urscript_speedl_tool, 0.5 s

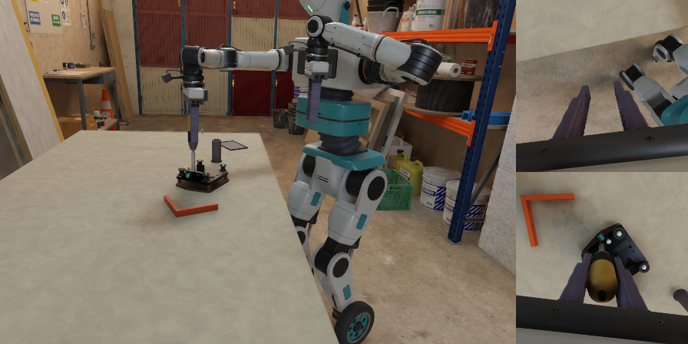R -204 310 1241, -1 100 -1, -32 0 95, 34. L 172 213 1154, 0 100 0, -3 0 100, 40. Base. Camera 491, 1 32 95, 100 -4 0

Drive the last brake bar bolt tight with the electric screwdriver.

speedl(in_tool([0.004, 0.003, -0.036, 0.00, 0.00, 0.00]), a=5) # right
rq_move(207) # right
speedl(in_tool([0.000, 0.000, 0.000, 0.00, 0.00, 0.00]), a=5) # left
rq_move(175) # left
set_base([0.000, 0.000, 0.000])
